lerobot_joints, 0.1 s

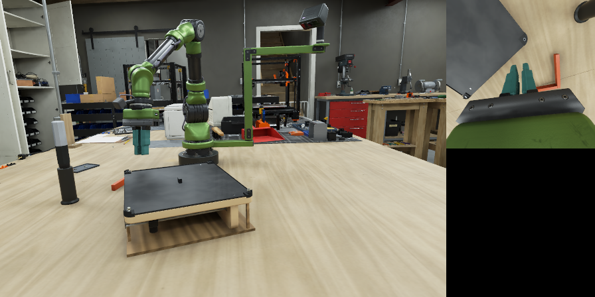R joints -24 11 -49 121 2 50 143, 343 -125 134, 16 -3 -99, -19 -98 0, 12. Camera 1141 149 301, -98 -4 -20, -3 100 -3
{"j1.pos": -24.0, "j2.pos": 11.1, "j3.pos": -49.0, "j4.pos": 120.9, "j5.pos": 2.4, "j6.pos": 50.4, "j7.pos": 143.3, "grip.pos": 12}

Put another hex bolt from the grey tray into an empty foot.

{"j1.pos": -21.0, "j2.pos": 10.5, "j3.pos": -53.9, "j4.pos": 121.9, "j5.pos": -0.6, "j6.pos": 53.3, "j7.pos": 147.0, "grip.pos": 12}
